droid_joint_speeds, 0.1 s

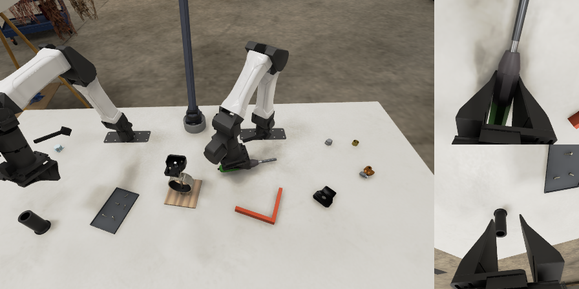R joints -18 10 85 73 90 0, 369 -398 157, 20 -7 -98, 31 95 0, 40. L joints 39 2 127 58 97 -40, 241 219 26, -3 18 -98, 98 18 0, 30. Camera 752 130 717, -66 -3 -75, 0 100 -3

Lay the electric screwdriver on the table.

[0.00, 0.00, 0.00, 0.00, 0.00, 0.00, 0.47, 0.00, 0.08, 0.07, -0.12, 0.00, -0.01, 0.73]
